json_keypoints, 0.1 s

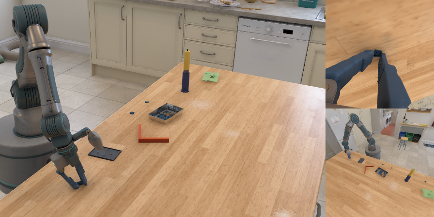R 441 -217 14, 26 17 -95, 49 83 27, 17. Base. Camera 1196 -1203 914, -37 82 -44, 90 43 3
{"arm": {"points": [410.4, -237.3, 127.9, 432.1, -233.0, 8.5, 450.3, -202.0, 18.8]}, "base": [0.0, 0.0, 0.000]}

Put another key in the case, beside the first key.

{"arm": {"points": [410.7, -237.0, 135.2, 432.8, -232.2, 16.0, 450.4, -202.2, 25.9]}, "base": [0.0, -0.2, 0.000]}
